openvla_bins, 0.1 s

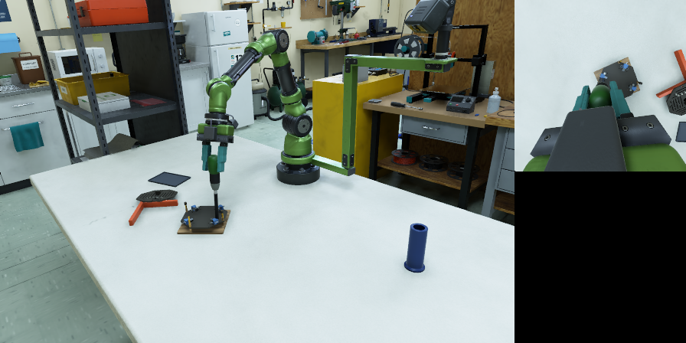R -127 -13 1070, -8 99 7, -95 -9 31, 36. Camera 590, -6 -92 -38

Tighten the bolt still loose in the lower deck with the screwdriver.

128 128 128 128 128 128 0
